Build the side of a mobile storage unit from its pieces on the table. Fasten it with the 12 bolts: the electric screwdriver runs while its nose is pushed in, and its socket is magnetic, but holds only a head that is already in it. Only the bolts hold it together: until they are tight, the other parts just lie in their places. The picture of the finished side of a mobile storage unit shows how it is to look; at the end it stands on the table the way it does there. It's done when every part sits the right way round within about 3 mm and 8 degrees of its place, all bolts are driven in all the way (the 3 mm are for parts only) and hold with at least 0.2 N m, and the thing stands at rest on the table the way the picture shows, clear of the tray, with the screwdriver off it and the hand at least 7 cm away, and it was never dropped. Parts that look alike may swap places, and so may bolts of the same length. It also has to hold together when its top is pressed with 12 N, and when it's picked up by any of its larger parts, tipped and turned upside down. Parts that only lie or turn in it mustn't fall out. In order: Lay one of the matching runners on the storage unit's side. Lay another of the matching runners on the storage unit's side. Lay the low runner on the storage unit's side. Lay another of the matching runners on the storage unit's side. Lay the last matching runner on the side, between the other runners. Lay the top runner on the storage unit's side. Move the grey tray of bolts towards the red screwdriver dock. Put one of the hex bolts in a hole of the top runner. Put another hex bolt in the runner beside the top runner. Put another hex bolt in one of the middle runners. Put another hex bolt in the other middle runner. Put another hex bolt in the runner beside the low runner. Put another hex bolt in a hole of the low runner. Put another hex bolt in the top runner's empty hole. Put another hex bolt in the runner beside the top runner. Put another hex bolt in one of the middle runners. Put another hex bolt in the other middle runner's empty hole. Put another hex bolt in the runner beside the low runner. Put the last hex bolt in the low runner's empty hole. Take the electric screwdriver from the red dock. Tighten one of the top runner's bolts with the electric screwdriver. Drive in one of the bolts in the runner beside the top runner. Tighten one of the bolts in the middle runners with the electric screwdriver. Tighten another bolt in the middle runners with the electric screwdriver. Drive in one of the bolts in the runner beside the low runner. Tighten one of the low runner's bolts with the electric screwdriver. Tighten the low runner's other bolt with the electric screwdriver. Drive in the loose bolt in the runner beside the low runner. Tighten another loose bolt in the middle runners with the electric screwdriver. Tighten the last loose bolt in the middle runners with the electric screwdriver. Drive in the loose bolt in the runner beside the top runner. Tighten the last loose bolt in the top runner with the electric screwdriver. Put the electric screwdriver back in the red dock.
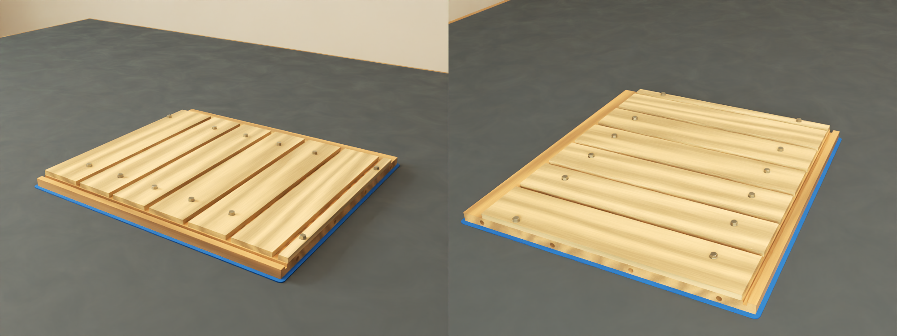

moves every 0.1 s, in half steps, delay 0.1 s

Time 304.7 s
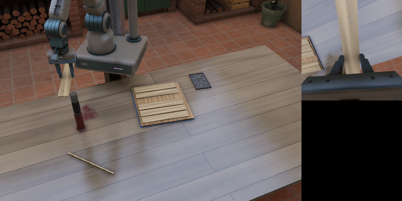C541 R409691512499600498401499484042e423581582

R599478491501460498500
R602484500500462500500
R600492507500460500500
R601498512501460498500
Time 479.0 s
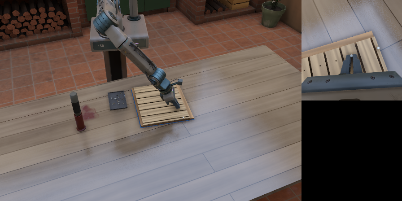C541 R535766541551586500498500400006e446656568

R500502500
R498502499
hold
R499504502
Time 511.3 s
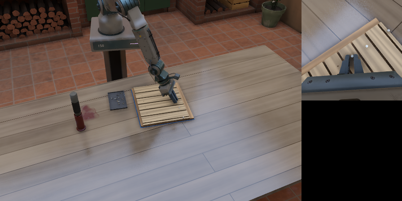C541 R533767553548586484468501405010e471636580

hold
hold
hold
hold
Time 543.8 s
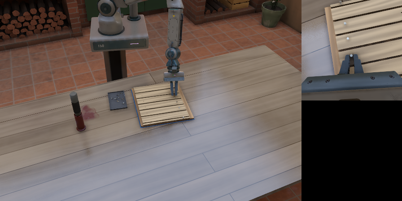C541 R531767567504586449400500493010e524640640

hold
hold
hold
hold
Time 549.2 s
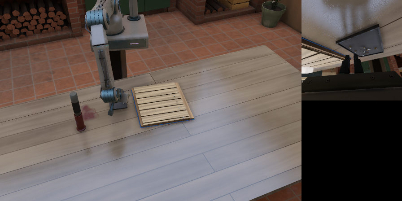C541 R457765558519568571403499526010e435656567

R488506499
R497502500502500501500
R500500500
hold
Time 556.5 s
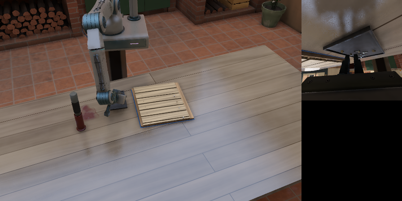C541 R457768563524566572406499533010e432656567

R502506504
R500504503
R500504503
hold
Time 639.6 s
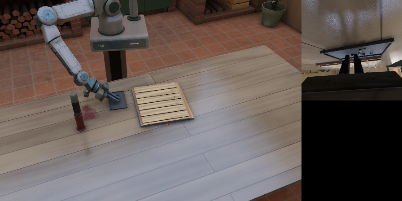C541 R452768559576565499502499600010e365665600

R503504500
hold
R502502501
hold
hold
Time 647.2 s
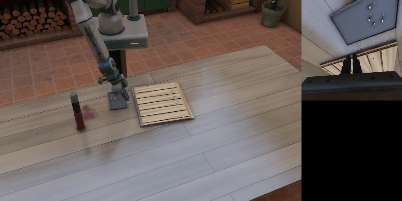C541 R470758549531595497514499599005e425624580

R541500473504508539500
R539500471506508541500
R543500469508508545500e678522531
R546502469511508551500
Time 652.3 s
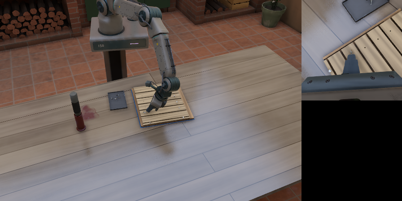C541 R495763533452586515529500596000e497658589

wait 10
R500502500
R498504499
R500498500
hold
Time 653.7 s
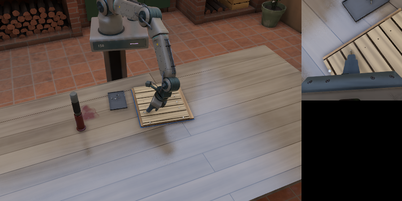C541 R495764532452586515529500596000e497658589

hold
hold
hold
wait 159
R500496500
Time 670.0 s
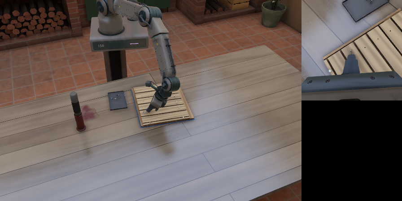C541 R495763533452586515529500596000e497658589

R500492500500500497500
R496490499496500488500
R490490500493498478500
R487494501491496464500
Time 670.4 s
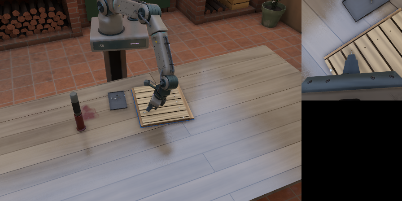C541 R494761532459591512529500596000e495651589

R489498502487496452510
R486498502484496445500
R486498502486494444500
R484498501487494442500
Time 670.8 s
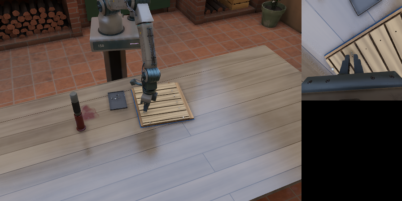C541 R491761533496600501525500597010e477633584

R484498501487496442500
R484498501488496443500e316498457
R487500501488496443500e305530464
R486504502488496443500
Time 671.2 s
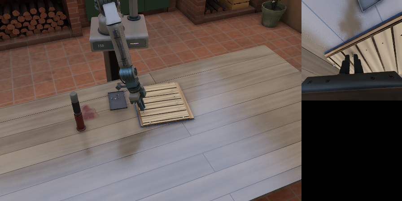C541 R488761534537593493521499598010e439632575

R483504503490494444500e283594493
R483502503491494447500
R486506502492496453500
R490506500492498465500
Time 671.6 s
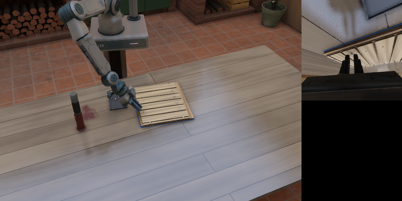C541 R484762535568572489518499598010e399653576

R494504498496500478500
R500502500
hold
hold
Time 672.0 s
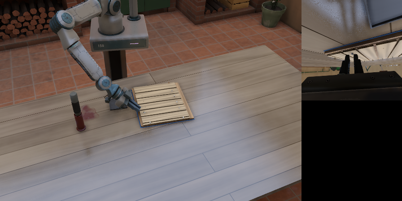C541 R484763534575565487517499598010e391661579

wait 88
R503500500
R507502500
R513504499500502500500
R517504497
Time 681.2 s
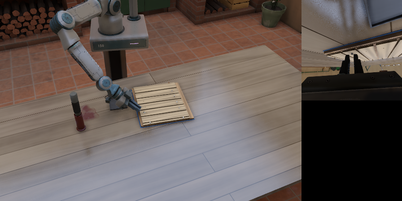C541 R485763534575565487518499598010e392662578

R518504495500502500500
R517504497500504500500
R514504498
R511504498
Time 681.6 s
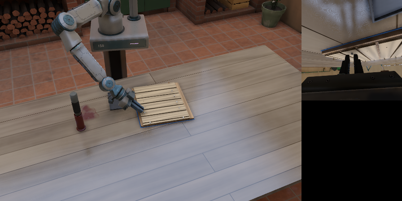C541 R489764534574565486520499598010e394664577

R508504499
R506504499
R503504500
R500506500
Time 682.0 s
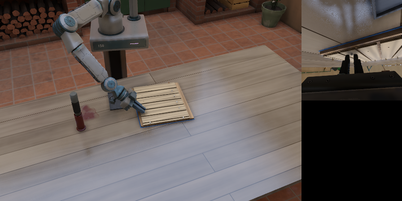C541 R490765533574565486520499598010e395665576

R499506502
R499504502
R502502501
R502502501
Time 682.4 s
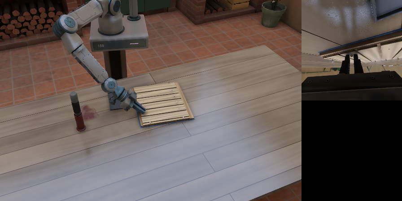C541 R490766534574565485520499598010e394666576

R502504501
hold
hold
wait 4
R499504502500502500496
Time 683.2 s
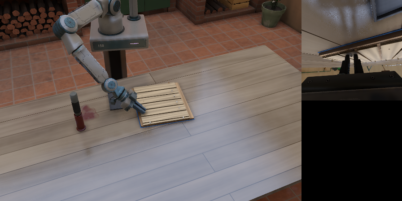C541 R490766534575565485520499598010e394666576

hold
R500504500500500500497
hold
hold
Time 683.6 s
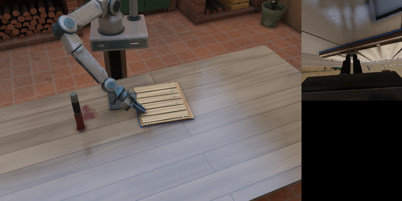C541 R490766534575565485520499598006e394667577

hold
hold
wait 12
R500502500500500503500
R502498501
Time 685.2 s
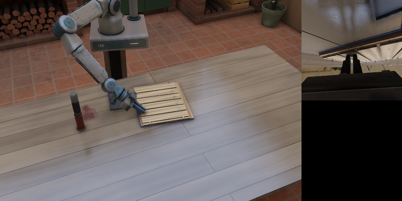C541 R490766534574565485520499598006e394666577

R503490500501500508500
R501478498505502518500
R504472498507502532500
R508472499510502546500
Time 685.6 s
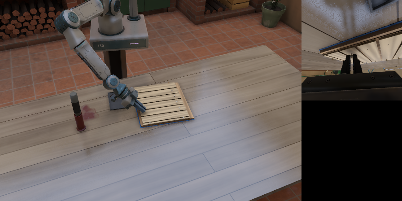C541 R491762534565575487521499598006e405652574

R509476497511504554500e709360502
R508482499513504555500e718394523
R505488496513504555500e711434537
R505494496513504555500
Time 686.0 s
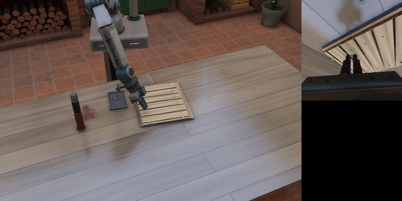C541 R492759533532595493524499597006e448629577

R507498497513504558500e687504550
R506504499515502559500
R503508500515504559500
R504508498515504559500
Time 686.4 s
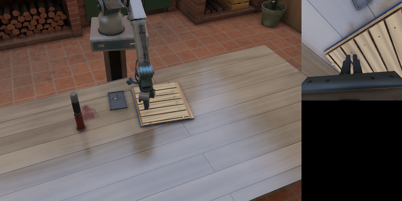C541 R494759533490599504527499596006e483635587

R504510498514502556500
R503514500512502550500
R502518501510502538500
R502518501506502523500
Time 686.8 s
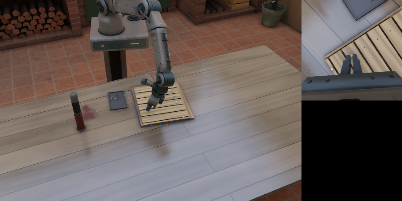C541 R495761533456589513529500596006e498654590

R500516500503500509500
R498510499
hold
R500500500500500500500
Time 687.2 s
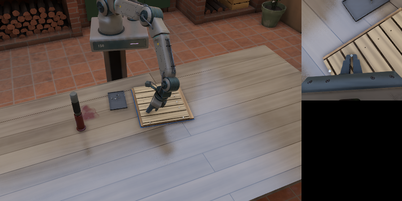C541 R495764532453587514529500596006e499659590

hold
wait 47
R500502500
R500504500
R499506502
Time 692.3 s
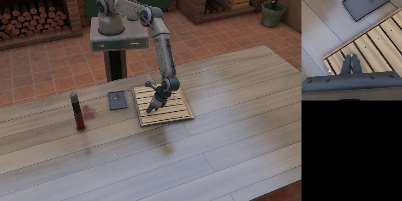C541 R495764532452587514529500596006e499659590

hold
R499504502
R500504500
R500504500
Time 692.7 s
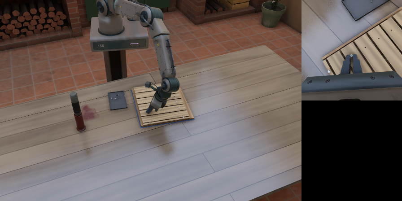C541 R495765533452587514529500596006e499660590

R500502500
R500502500
R500502500
R500502500
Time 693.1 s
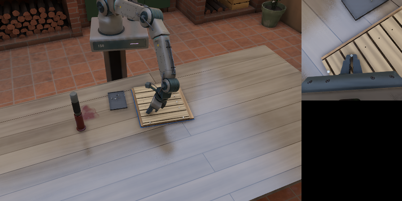C541 R495766533452587514529500596006e499660590

R500502500
hold
hold
R500502500
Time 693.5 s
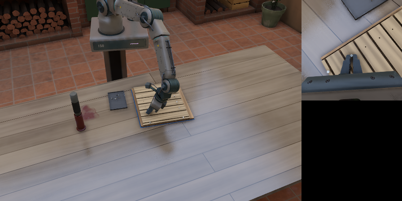C541 R495766533452587514529500596006e499661590

hold
hold
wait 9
R500500500500500500514
R500500500500500500504
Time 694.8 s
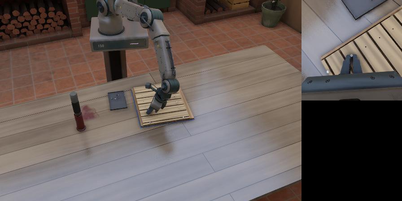C541 R495766533452587514529500596006e499661590

hold
hold
hold
hold
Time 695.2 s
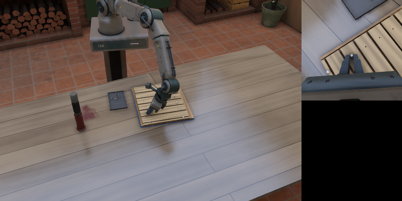C541 R495766533452587514529500596010e499661590

hold
hold
hold
hold
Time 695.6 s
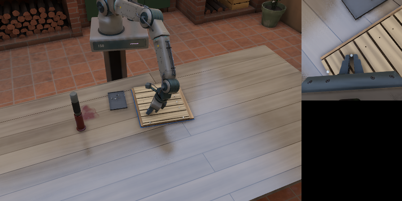C541 R495766533452587514529500596010e499661590

hold
hold
hold
hold
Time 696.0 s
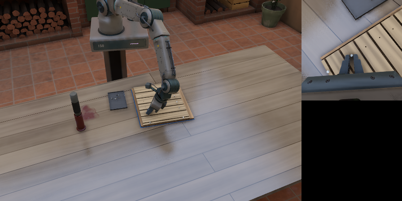C541 R495766533452587514529500596010e499661590

hold
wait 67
R498498499
R499496502
R494490505499500494500
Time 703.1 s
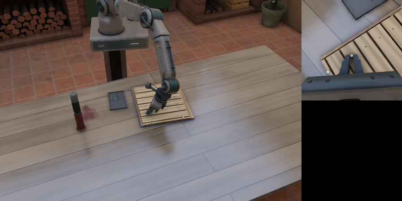C541 R495766533452587514529500596010e499661590

R484482513496502488500
R467476526493504475500
R451478539487506462500
R438480550484508453500
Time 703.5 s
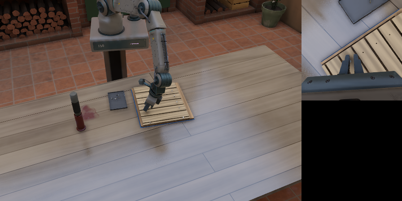C541 R488762538469595510532500595010e493642591

R434484556482508449500
R438490554483508451500
R446496545486506461500
R454500538488504468500
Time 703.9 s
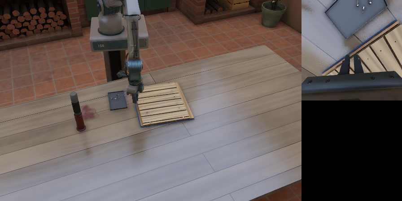C541 R475760549503600498537500593010e465621586

R458502536489504470500
R457502534489506470500
R460502533490504469500
R461504531490504469500
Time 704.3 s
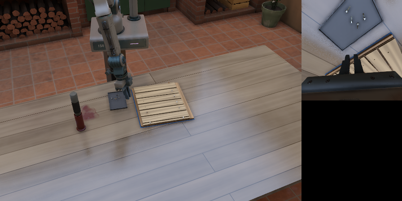C541 R466760557525596489540500592010e428621582

R459506530487504469500
R457510534485506465500
R456512535485506463500e292602567
R455514537485506463500
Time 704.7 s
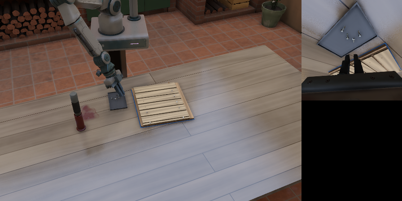C541 R457761564546586478543500590010e384636591

R455520537484506464500
R462520530485504470500
R473516521489502480500
R488512511497502491500
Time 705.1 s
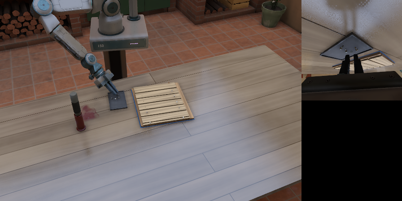C541 R449765570562571468546500589010e356660613

hold
hold
R500500500500500500500
hold
hold
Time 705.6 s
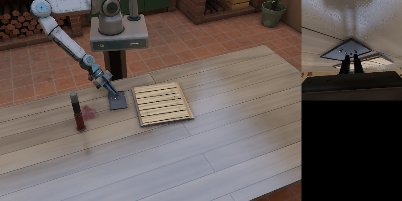C541 R448765570563570468546499589010e354662615

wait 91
R500502500
R504502498498498499500
R508502496
R512504494498498496500
